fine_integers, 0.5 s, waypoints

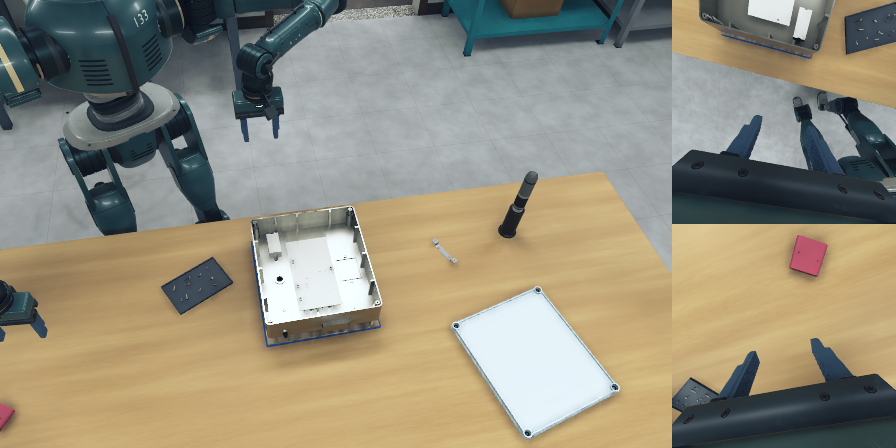R 426 -437 894, 0 0 -100, -50 -86 0, 72. L 324 214 1024, 0 0 -100, -42 -91 0, 60. Base. Camera 1222 -286 1978, -47 40 -79, 60 80 4
42621,-43736,89356,-30314,8190,62,7237,32443,21354,102370,-30668,6742,-51,5973,0,0,0

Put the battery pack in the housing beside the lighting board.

46845,-52501,84572,-28126,13956,-40,6937,32462,21339,102388,-30669,6745,-41,5973,7,6,-1
